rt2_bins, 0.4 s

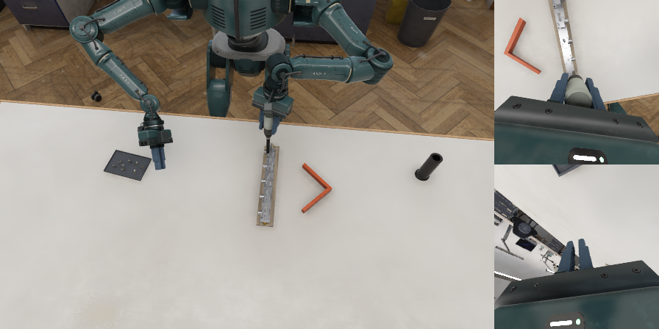R 545 -225 77, 79 22 -57, -60 41 -68, 9. L 440 129 200, 24 -9 -97, -37 -93 0, 32. Base. Camera 1078 169 1035, -51 -9 -86, -12 99 -3

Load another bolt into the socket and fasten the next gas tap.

0 130 103 123 137 164 86 233 128 128 128 128 128 128 255 128 128 128
